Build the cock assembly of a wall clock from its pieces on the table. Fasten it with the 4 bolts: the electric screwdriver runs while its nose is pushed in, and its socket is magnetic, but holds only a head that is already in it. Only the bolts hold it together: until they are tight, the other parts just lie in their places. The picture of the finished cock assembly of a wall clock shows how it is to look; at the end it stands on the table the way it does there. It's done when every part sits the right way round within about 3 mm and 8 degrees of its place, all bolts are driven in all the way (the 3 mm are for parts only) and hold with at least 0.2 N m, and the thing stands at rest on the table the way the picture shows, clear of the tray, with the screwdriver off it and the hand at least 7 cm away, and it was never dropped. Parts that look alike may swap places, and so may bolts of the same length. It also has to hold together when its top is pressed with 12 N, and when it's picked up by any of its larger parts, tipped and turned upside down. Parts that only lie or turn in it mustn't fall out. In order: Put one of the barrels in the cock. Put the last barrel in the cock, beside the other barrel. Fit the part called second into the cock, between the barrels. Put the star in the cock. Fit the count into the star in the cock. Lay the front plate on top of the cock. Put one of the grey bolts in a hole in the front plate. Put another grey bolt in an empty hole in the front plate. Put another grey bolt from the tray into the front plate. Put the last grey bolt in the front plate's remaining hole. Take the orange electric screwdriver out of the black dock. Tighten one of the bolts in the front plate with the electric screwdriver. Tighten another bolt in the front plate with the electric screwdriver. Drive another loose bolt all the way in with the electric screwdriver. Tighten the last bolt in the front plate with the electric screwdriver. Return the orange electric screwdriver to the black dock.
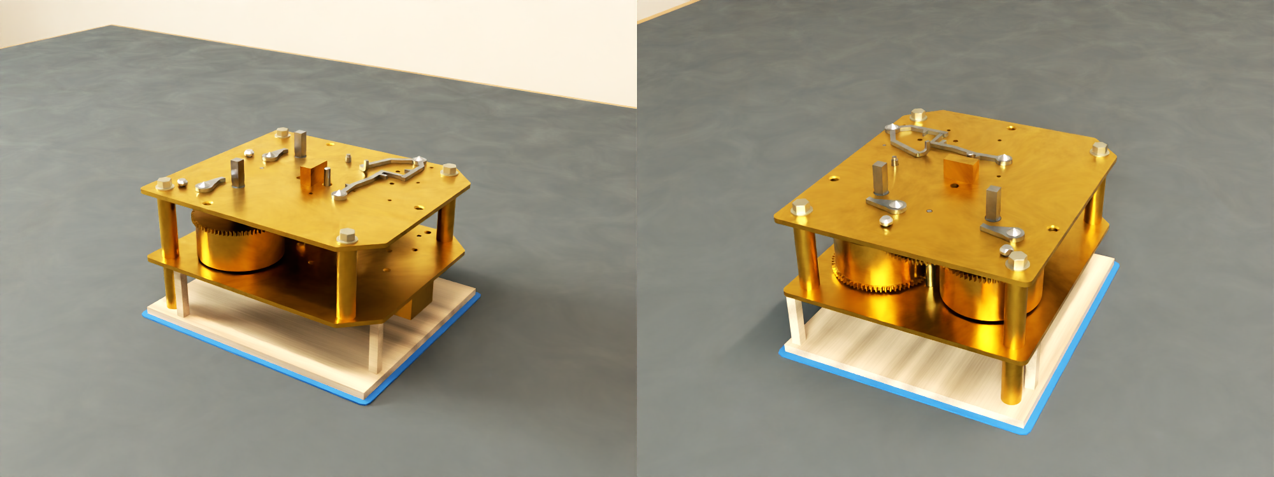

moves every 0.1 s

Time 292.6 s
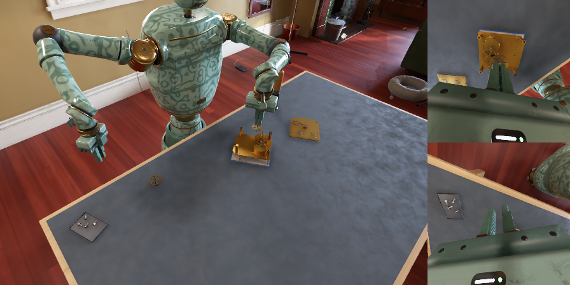C542 R394681425501600501521499598014e361588478 L545669463498600500408498538003e570621528

L475517483
L484511489
L493505495
hold
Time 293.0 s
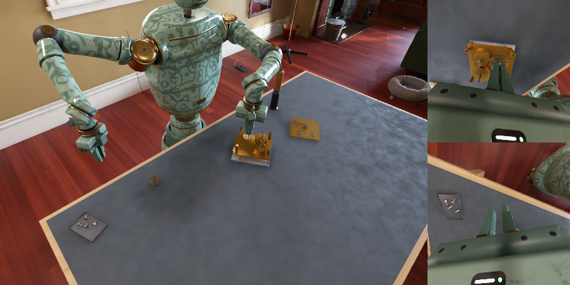C542 R394681425501600501521499598014e361588478 L537674458498600500407498537003e563624523

hold
hold
L500500500
hold
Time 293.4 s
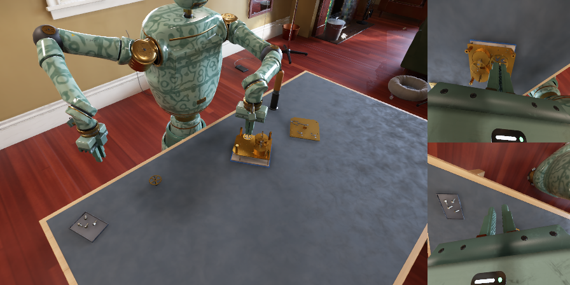C542 R394681425501600501521499598014e361588478 L538674458498600500407498537003e563624523

hold
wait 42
L500504501499495499500
L501510502499489499500
L502520502499489499500
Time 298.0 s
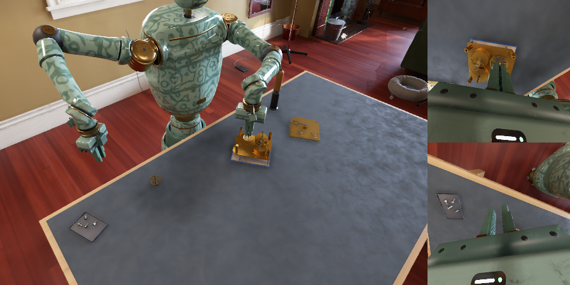C542 R394681425501600501521499598014e361588478 L538677458499600499405499530003e564625523

L502527500499493499500
L501528499
L500525499
L500520500
